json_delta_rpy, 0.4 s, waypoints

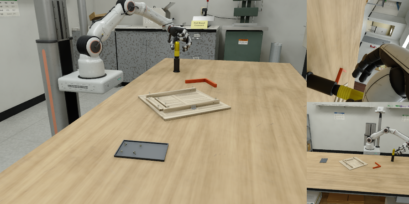R 508 387 914, 0 -88 -47, 100 0 0, 54, tips 21 29 176, 34 104 178, 9 104 178, -14 57 94, -31 56 84. Base. Camera 857 -1341 1167, -28 90 -34, 96 29 -1

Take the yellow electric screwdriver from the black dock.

{"arm": {"position": {"x": -1.0, "y": -40.5, "z": -28.5}, "rotation": {"roll": 0.0, "pitch": 0.1, "yaw": 0.0}, "thumb": {"thumb_x": -0.2, "thumb_y": -0.2, "thumb_z": 0.0}, "index": {"index_x": 0.0, "index_y": 0.2, "index_z": 0.0}, "middle": {"middle_x": 0.0, "middle_y": 0.2, "middle_z": -0.2}, "little": {"little_x": 0.6, "little_y": 0.2, "little_z": -0.1}}, "base": {"forward": -0.1, "left": 0.1, "turn_left": 0.0}}
